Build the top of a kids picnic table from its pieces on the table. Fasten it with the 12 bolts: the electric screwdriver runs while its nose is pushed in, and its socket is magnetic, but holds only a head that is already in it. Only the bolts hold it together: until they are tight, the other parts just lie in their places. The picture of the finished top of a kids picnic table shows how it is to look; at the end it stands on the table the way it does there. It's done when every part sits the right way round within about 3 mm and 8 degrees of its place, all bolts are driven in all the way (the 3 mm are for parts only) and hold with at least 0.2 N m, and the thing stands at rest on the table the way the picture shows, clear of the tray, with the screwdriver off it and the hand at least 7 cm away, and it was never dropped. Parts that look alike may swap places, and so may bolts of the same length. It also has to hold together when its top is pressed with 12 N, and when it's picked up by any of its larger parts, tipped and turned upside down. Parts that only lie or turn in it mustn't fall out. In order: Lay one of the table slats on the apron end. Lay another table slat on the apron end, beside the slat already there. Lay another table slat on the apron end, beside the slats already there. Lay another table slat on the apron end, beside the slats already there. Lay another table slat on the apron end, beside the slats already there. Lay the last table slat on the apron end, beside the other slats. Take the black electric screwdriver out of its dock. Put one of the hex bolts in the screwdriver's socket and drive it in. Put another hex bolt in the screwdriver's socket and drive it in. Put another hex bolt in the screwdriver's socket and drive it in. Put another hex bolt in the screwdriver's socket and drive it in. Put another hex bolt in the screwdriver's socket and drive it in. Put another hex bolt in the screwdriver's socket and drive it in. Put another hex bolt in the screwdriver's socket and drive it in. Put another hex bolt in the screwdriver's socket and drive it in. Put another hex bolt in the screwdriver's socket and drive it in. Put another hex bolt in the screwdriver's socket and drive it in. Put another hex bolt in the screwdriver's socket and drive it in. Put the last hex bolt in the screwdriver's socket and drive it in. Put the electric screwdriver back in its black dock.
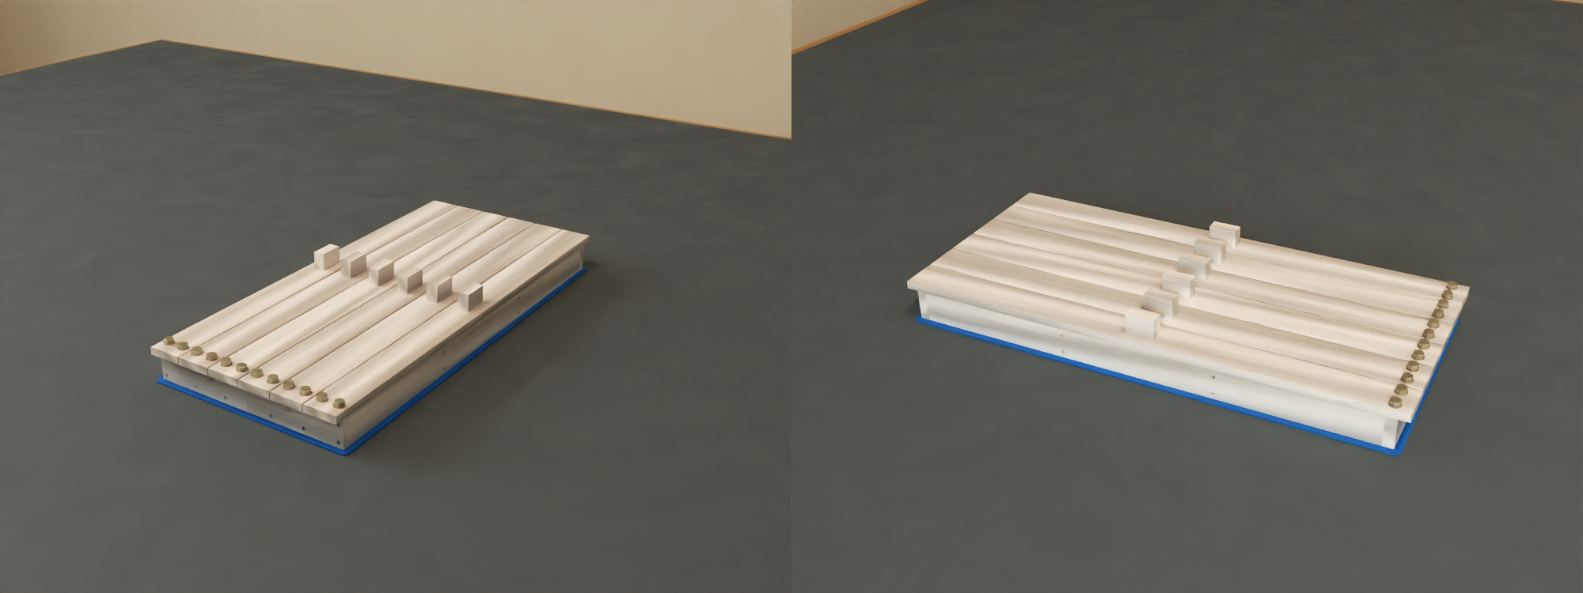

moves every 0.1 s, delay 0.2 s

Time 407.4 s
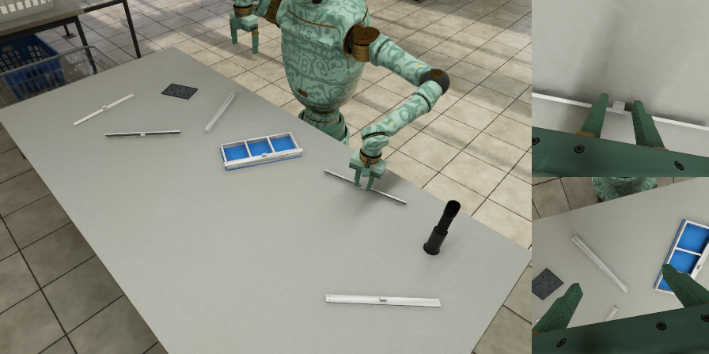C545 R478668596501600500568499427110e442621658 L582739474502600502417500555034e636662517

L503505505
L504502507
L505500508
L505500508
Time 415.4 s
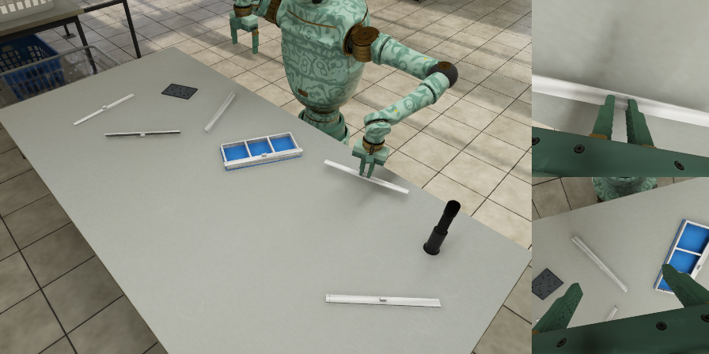C545 R478668596501600500568499427110e442621658 L585732484502600502415501552017e644658522

L452499520500488500500
L450499521500487500500e468508480
L451499521500488500500
L451498520500488501500
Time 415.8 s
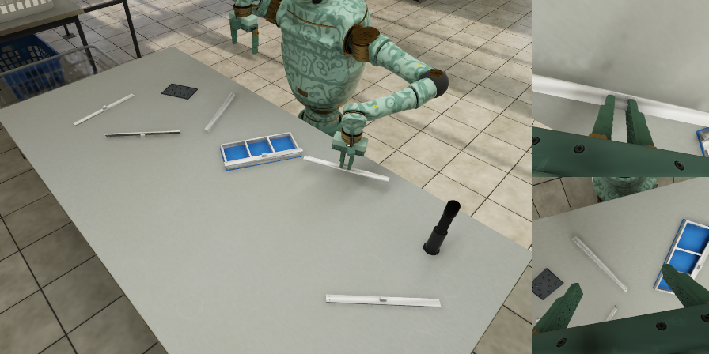C545 R478668596501600500568499427110e442621658 L564730493502600503407501536017e632663514

L451500520500487501500
L450500520500487501500e456505484
L450500522500487500500
L450499522500487500500
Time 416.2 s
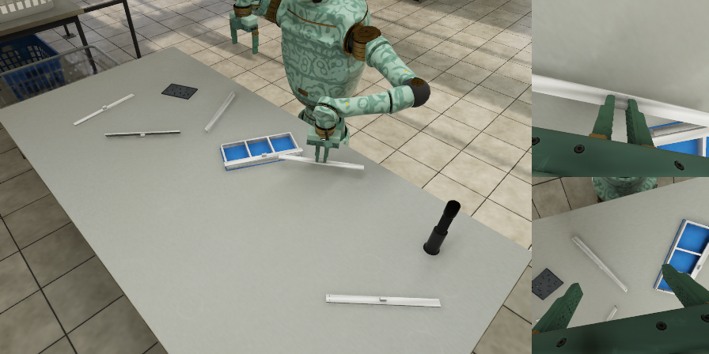C545 R478668596501600500568499427110e443621658 L545730501501600503402500520017e619665509

L450498522500487501500
L451499522500487501500
L452499520500488501500
L452498519500488501500
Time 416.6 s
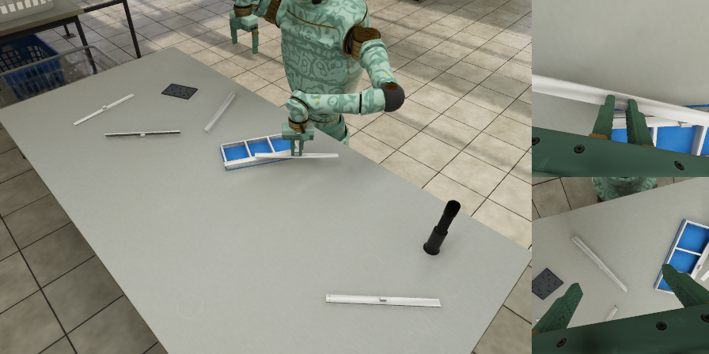C545 R478668596501600500568499427110e442621658 L521730511500600503400500498017e593667504

L453499518500488501500
L457501518500489501500
L466505515500491501500
L476509510500493501500
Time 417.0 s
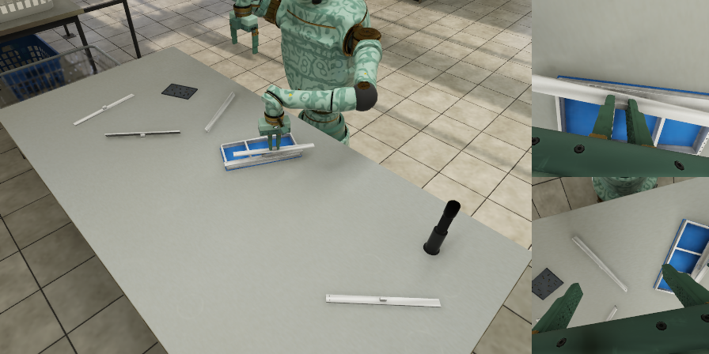C545 R478668596501600500568499427110e442621658 L503730518500600503401500483017e577667506

L488511505
L496512502
L499509501
L500506501
